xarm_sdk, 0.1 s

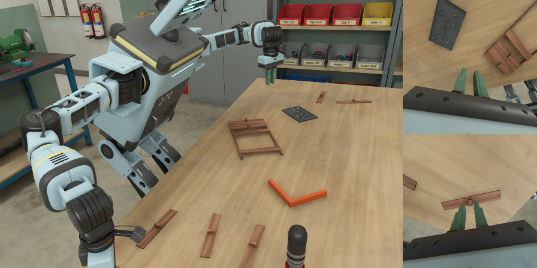R 357 -722 50, 0 0 -100, 66 -75 0, 20. L 429 330 170, 0 0 -100, -51 -86 0, 17. Base. Camera 800 -1059 674, -42 78 -47, 90 44 -7
right.set_servo_cartesian([357.2, -722.2, 49.9, 180.0, 0.1, 41.1])
right.set_gripper_position(153)
left.set_servo_cartesian([429.2, 330.1, 169.9, 179.9, 0.0, -31.0])
left.set_gripper_position(129)
base.move(0.0, 0.0, 0.0)

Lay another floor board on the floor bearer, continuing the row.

right.set_servo_cartesian([357.2, -722.2, 47.9, 180.0, 0.1, 41.1])
base.move(-0.2, 0.2, 0.0)
